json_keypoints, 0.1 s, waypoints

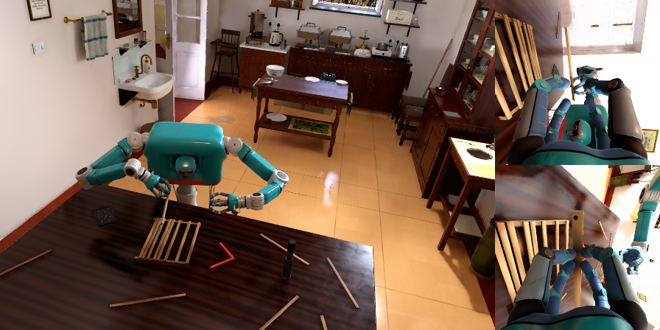R 339 -70 981, -1 76 -65, 71 46 53, 14, tips 0 -13 121, 15 0 122, 0 15 122, -15 0 122. L 481 161 1025, 0 -100 -9, 67 -7 74, 35, tips 0 24 123, 24 0 123, 0 -24 123, -24 0 123. Base. Camera 1946 164 2069, -87 9 -49, 5 100 8
{"right": {"points": [339.6, -161.7, 1058.3, 326.6, -77.9, 971.7, 350.9, -62.3, 989.9], "thumb": [0.0, -12.5, 121.0], "index": [15.2, 0.0, 122.2], "middle": [0.0, 15.0, 122.1], "ring": [-14.7, 0.0, 122.3]}, "left": {"points": [481.7, 280.4, 1035.8, 500.1, 159.0, 1044.9, 462.8, 162.9, 1004.2], "thumb": [0.0, 24.4, 123.4], "index": [24.2, 0.0, 122.9], "middle": [0.0, -24.3, 123.0], "ring": [-24.3, 0.0, 123.0]}, "base": [0.0, 0.0, 0.000]}

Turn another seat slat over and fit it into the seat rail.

{"right": {"points": [333.8, -144.5, 1039.9, 325.9, -28.8, 1007.6, 340.1, -25.7, 1021.3], "thumb": [0.0, -1.4, 114.7], "index": [-5.0, 0.0, 109.8], "middle": [0.0, -4.9, 109.4], "ring": [5.7, 0.0, 109.9]}, "left": {"points": [494.7, 226.1, 1033.1, 514.5, 106.0, 1052.1, 474.9, 106.2, 1012.9], "thumb": [0.0, 24.8, 123.5], "index": [25.1, 0.0, 123.1], "middle": [0.0, -24.6, 123.1], "ring": [-24.6, 0.0, 123.1]}}
